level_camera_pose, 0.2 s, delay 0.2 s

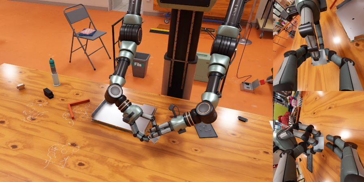R 72 679 663, 70 55 -46, -65 76 -8, 40, tips 0 -29 146, 12 28 147, -12 28 147. L 82 675 665, -85 52 3, 38 58 72, 26, tips 0 23 146, 12 -17 145, -12 -24 147. Base. Camera 827, 1 57 82, 100 -2 0
R518670416570555454435576492040t500500500i500500500m500500500 L521669416415552503538558572026t500500500i500500500m500500500 B500500500

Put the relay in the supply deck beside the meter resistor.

R518670416570555454435576492010t500512499i500492499m500490499 L521669416415552503538558572011t500493498i500499500m500511497
